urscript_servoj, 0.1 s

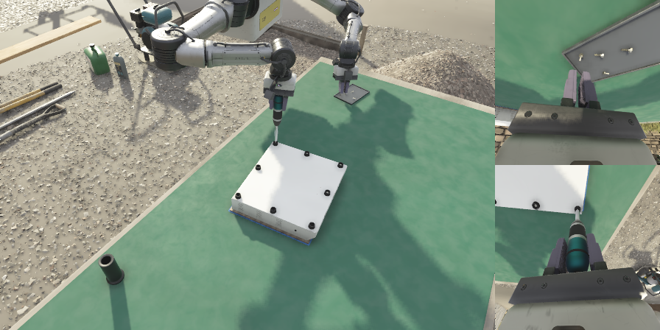R joints 75 95 -76 126 90 -88 105, 333 -473 235, 0 0 -100, -97 -26 0, 31. L joints 61 24 -87 105 58 -77 20, 450 14 49, 10 -19 -98, 87 50 0, 8. Torso joints 314. Base. Camera 667 -1350 878, -32 63 -70, 89 45 -1
servoj([1.3005, 1.6646, -1.3314, 2.1915, 1.5712, -1.5340, 1.8383]) # right
rq_move(171) # right
servoj([1.0616, 0.4269, -1.5097, 1.8334, 1.0133, -1.3438, 0.3568]) # left
rq_move(233) # left
set_torso([0.314])
set_base([0.000, 0.000, 0.0000])

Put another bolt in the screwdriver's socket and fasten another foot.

servoj([1.2990, 1.6644, -1.3321, 2.1907, 1.5703, -1.5325, 1.8378]) # right
rq_move(255) # right
servoj([1.0616, 0.4265, -1.5096, 1.8325, 1.0136, -1.3436, 0.3564]) # left
rq_move(231) # left
set_base([0.000, 0.000, 0.0006])
